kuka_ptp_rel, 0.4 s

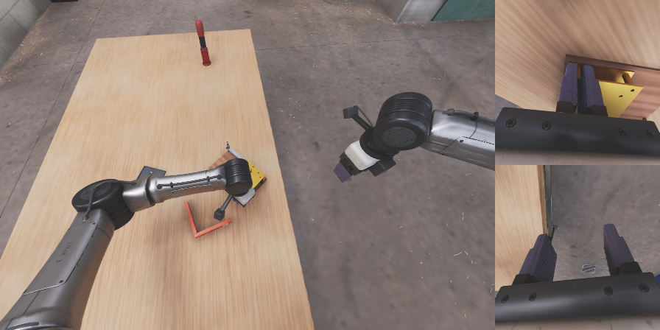R joints 103 55 -103 119 95 -84 -145, 451 -250 275, 0 0 -100, 46 -89 0, 60. L joints 58 22 -83 102 61 -91 37, 439 39 54, -2 1 -100, 65 76 0, 6. Torso joints 333. Base. Head 2 62. Camera 224 3 704, 47 2 -88, 3 -100 0

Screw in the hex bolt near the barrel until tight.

R: PTP_REL {A1 0.09, A2 0.09, A3 0.03, A4 -0.01, A5 0.07, A6 -0.12, A7 -0.09}
L: PTP_REL {A1 1.18, A2 -0.24, A3 -2.04, A4 -0.92, A5 0.46, A6 1.37, A7 -11.43}
L: GRIP(0.0)
